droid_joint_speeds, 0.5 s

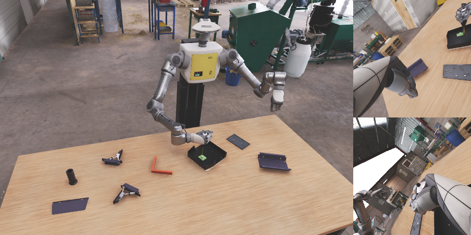R joints 27 34 -15 81 127 -61 10, 632 -132 943, -39 92 3, 92 39 2, 0, tips 22 61 117, 21 38 77, 6 37 76, -10 33 70. L joints 30 40 -2 121 52 -100 11, 613 324 1018, 0 0 -100, -90 43 0, 0, tips 19 -45 122, 20 -54 123, 7 -48 70, -11 -46 62. Torso joints 732. Base. Camera 1674 -729 1892, -77 26 -58, 29 95 4

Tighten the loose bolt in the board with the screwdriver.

[0.07, 0.01, -0.01, -0.08, 0.05, -0.18, -0.01, 1.00, 0.000, 0.000, 0.000, 0.000, 0.000, 0.000, 0.000, 0.000, 0.000, 0.000, 0.000, 0.000, 0.00, 0.00, 0.01, 0.01, 0.00, 0.00, 0.00, 1.00, 0.000, 0.000, 0.000, 0.000, 0.000, 0.000, 0.000, 0.000, 0.000, 0.000, 0.000, 0.000, 0.000, 0.000, 0.000, 0.000]
